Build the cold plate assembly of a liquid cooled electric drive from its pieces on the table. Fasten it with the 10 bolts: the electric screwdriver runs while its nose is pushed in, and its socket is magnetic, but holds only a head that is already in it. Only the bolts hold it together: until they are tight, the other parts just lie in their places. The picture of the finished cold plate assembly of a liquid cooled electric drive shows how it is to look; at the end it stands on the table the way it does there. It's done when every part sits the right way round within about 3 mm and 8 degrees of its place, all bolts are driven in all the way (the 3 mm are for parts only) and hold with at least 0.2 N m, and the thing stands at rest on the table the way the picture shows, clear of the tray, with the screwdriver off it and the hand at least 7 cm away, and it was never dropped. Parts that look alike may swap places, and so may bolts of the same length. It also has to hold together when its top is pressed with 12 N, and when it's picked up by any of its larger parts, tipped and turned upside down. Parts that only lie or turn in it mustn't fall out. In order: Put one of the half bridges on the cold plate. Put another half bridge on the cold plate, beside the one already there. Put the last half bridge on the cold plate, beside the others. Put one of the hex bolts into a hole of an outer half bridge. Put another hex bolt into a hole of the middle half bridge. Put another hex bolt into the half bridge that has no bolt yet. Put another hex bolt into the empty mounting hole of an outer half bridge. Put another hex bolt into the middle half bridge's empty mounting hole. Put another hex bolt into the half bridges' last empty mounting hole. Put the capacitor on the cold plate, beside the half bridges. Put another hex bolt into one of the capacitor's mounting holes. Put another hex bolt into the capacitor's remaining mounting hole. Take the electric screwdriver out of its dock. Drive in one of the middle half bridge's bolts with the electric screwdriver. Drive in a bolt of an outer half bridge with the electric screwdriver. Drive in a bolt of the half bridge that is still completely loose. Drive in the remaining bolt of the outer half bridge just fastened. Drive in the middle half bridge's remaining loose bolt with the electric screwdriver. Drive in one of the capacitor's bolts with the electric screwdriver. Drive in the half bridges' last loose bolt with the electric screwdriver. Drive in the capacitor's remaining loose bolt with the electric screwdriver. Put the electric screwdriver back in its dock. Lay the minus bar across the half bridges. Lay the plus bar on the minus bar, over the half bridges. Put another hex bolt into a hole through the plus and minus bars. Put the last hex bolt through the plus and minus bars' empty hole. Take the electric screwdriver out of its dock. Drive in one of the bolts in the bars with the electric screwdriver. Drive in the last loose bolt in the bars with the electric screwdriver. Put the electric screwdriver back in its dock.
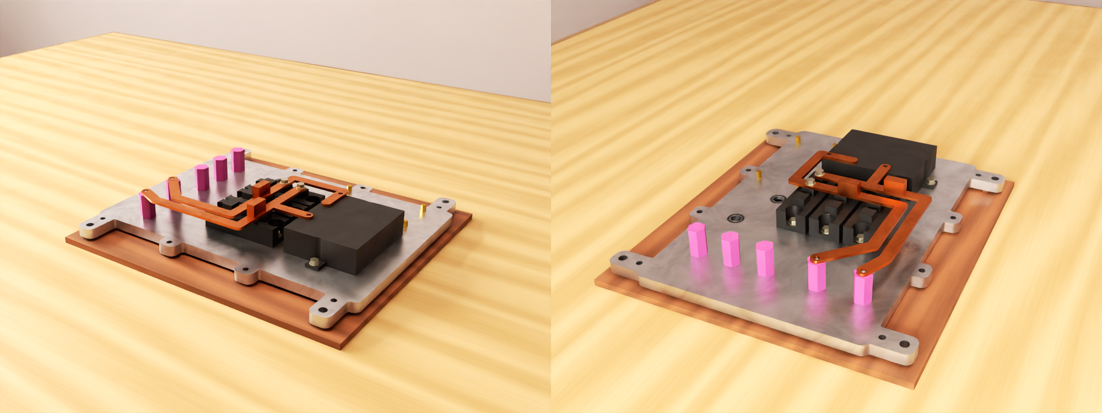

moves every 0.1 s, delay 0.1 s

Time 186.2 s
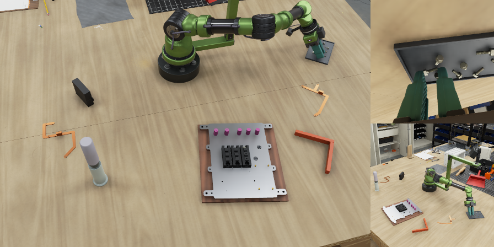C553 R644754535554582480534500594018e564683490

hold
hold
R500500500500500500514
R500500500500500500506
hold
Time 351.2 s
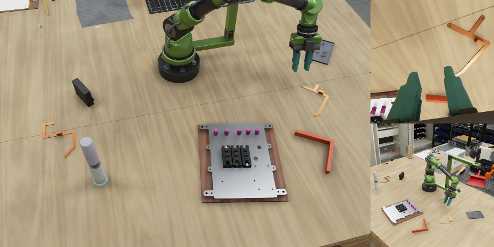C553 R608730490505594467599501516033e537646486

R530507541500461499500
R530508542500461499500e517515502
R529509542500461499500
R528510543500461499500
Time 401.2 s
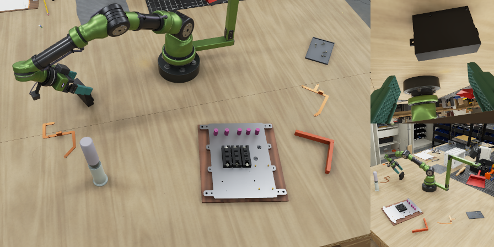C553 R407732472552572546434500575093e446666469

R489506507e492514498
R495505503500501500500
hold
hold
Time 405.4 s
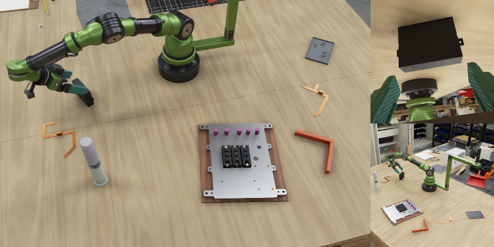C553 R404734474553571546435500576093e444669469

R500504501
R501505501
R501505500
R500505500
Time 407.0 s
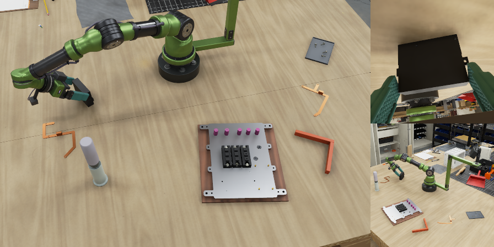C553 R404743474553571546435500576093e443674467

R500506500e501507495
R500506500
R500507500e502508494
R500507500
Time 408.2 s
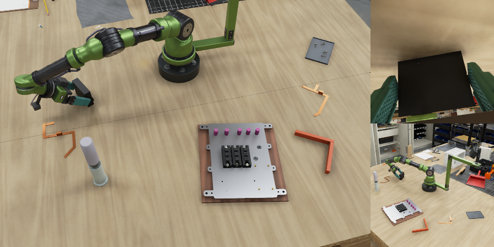C553 R404749474553571546435500576093e443679464

hold
hold
hold
hold
R500500500500500500460
R500500500500500500460
R500500500500500500460
hold
R500500500500500500490
R500500500500500500490
R500500500500500500490
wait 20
R500498500
R500494500
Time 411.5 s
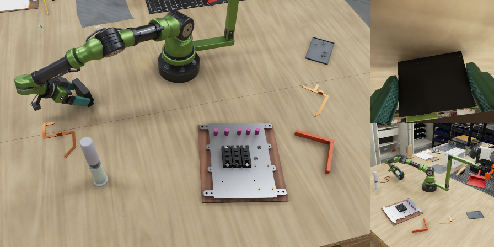C553 R404749474553571546435500576090e443679464

R500490500499500501500
R500487500497500503500
R499485501494499507500
R499486501490499512500
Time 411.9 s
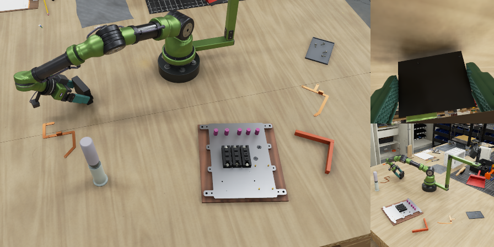C553 R404746474552573544435500576090e444676465

R499491501485497517500
R498497501480493521500
R498501500478489522500
R498503500477483521500
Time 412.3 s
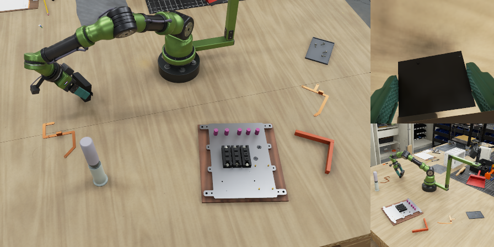C553 R403743475526593525429501571090e461654468

R498503501477478518500
R499504501478475515500
R500504500477475512500
R502503500476478510500
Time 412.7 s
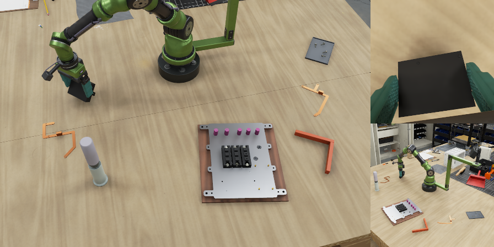C553 R403744475500600498412501548090e466642478

R503502500475482508500e489489535
R503502499475487507500e486498521
R503503498474491506500e482507506
R502504498475494505500e478515492
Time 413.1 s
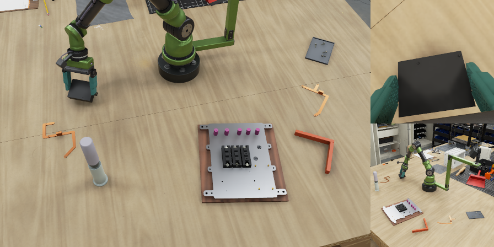C553 R404746474492592461402501522090e462637493

R501505499477496505500e474523483
R500507499483498504500e477524482
R500510500490500502500e481521485
R500510500495500501500e487516489
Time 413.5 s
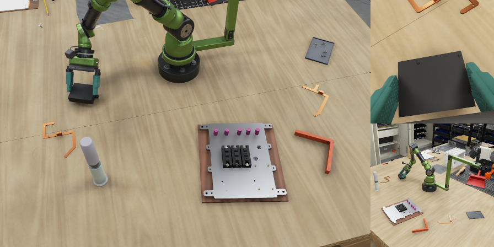C553 R405748474489574433401500516090e452645488

R500508500e492512491
R500506500
R500504500e498507492
hold
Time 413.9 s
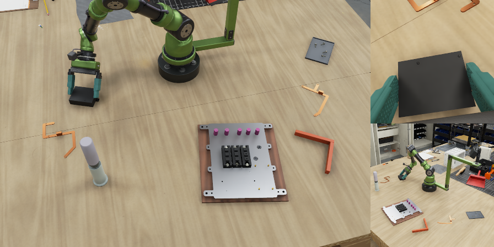C553 R405752474489570430401500516090e448650484

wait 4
R500501500500500500514
hold
hold
hold
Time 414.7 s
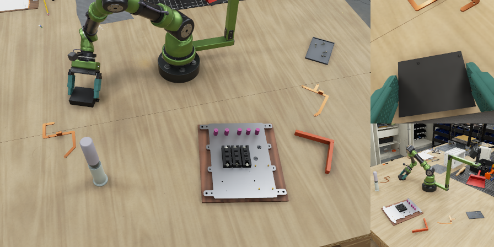C553 R405752474488570430401500516094e448651482

hold
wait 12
R500499500
R500498500e501502495
R500496500
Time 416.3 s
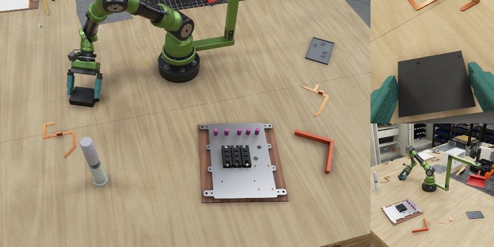C553 R405752474488570430401500516094e448651482

R501494500e504501494
R501492501
R500491501e506499494
R500489500501498500500
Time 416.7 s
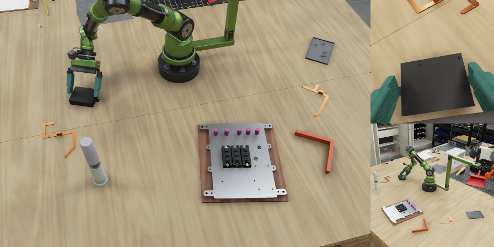C553 R405750474488570430401500516094e450651480

R501490499502495499500e507498494
R502491499505489499500
R503493500508483500500
R503494500512477501500
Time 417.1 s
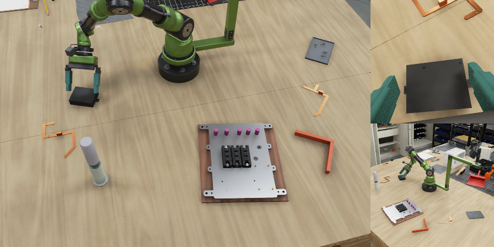C553 R406746474495573432400500508094e453650478

R503496501515472502496
R503497502516468504500
R502497502516466506500
R500497502515465508506e510502489
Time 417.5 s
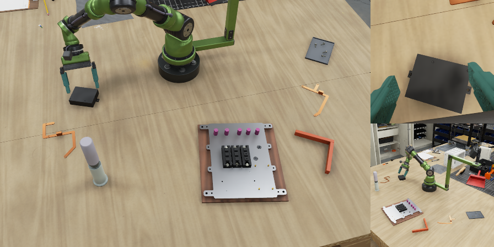C553 R407744474516586451405499468094e456649477

R499497502515465510500
R499498502513466512500
R498498501511466513500
R497499501509467514500
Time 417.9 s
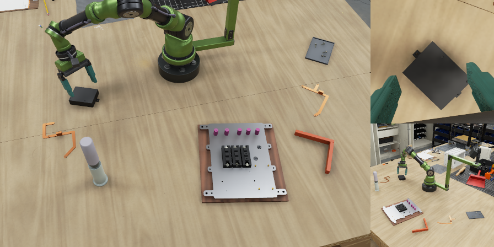C553 R407742475520596481434499425090e461649472

R496501500507470513500
R497503499505476511500
R498504499503482509500
R499505499501489506500
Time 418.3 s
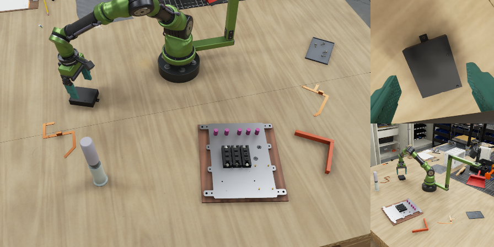C553 R405743475506600498473500404090e469646471

R499505499501495503500
R499504500500498501500
R500502500
R500500500500500500500
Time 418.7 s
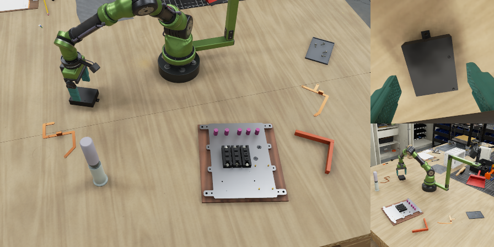C553 R405745475500600500484500401090e470646471

R500500500
hold
hold
hold
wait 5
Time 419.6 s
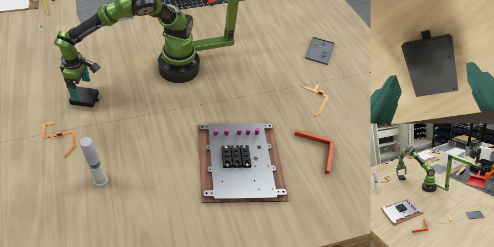C553 R405745475500600500484500401090e470646471

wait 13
R500504500
R500508500
R500513500
R500516500
R501514500
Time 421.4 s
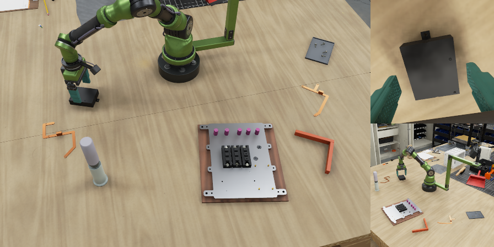C553 R405749475500600500484500401090e468648470

R500508500
hold
R500501500
hold
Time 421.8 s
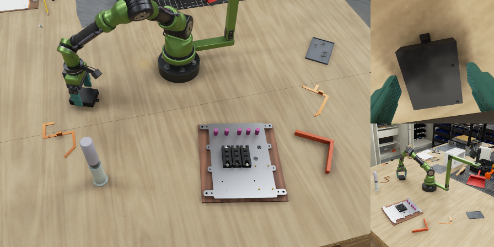C553 R405752475500600500484500401090e467649469

R500500500
hold
hold
R500500500500500500460
R500500500500500500460
R500500500500500500460
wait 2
R500500500500500500460
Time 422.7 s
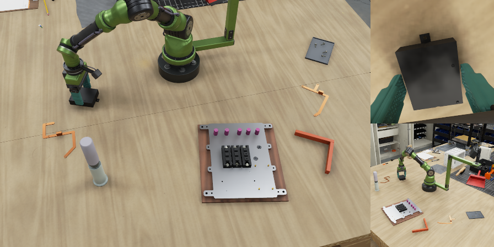C553 R405752475500600500484500401072e467649469

R500500500500500500490
R500500500500500500490
R500500500500500500490
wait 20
R500499500
R500495500
R501490500
R504485497500497500500
R510483493500493500500
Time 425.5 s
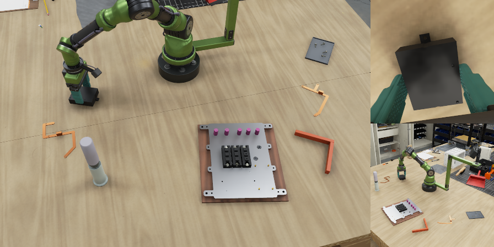C553 R405750475500600500484500401072e468648470

R518481488500488500500
R525482482500482500500e526484509
R532485475500476500500
R536489470500472500500
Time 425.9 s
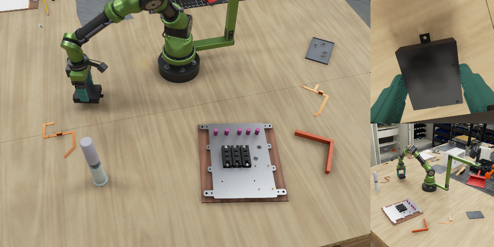C553 R414742469499600500506500400072e480640475

R540493467500470499500
R542495466500469499500
R542495465500469500500
R541495466500469500500
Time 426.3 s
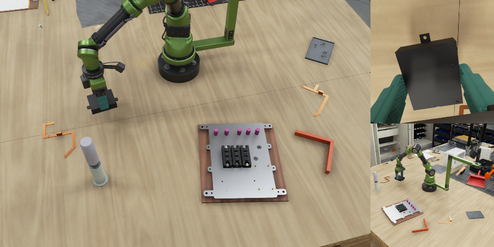C553 R431739455500600500549500413072e490635480

R542494467500470500500
R543494468500470500500
R546495471500470499500
R548496474500470499500
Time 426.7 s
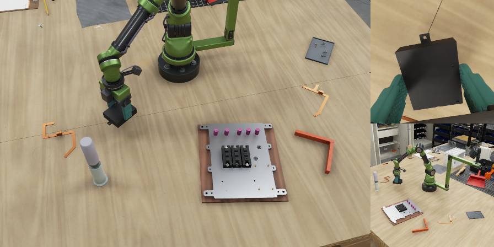C553 R447737442499600500579501439072e495633483

R549497476500469500500
R549497477500469500500
R549497477500469499500
R550498476500469499500
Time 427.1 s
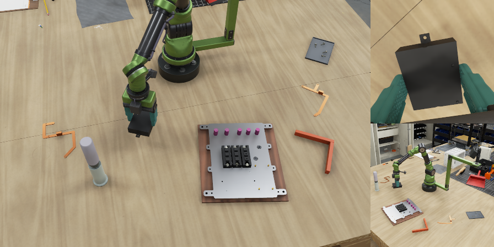C553 R471735430500600500599500487072e500632486

R550498475500469500500
R548498473500468500500
R546499472500468500500e515509487
R546500471500469499500
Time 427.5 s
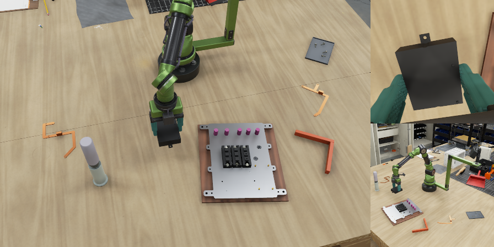C553 R491735419500600500594500534072e506635482

R546500471499469499500
R545500471499469500500
R546501471500469500500
R546502470500469500500
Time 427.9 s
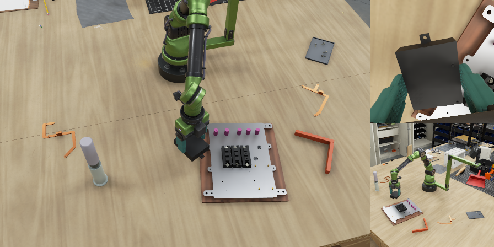C553 R511735406500600500568500573072e512641473

R545502469499468500500
R544501470499469499500
R542502473500471499500
R538504476500475500500
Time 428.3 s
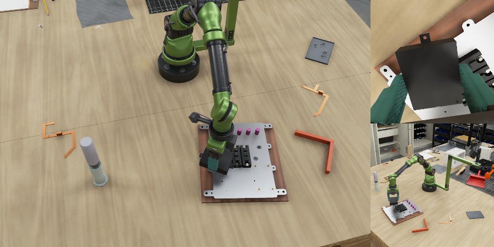C553 R528736395500600500533500594072e516649466

R531508481499480500500
R523511487499485499500
R513512492499490500500
R507511495500495500500
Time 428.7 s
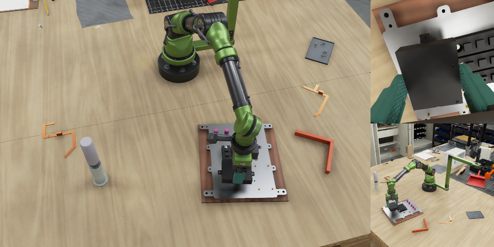C553 R543740386500600500500500600072e520661457

R503508497
R500505499
hold
hold
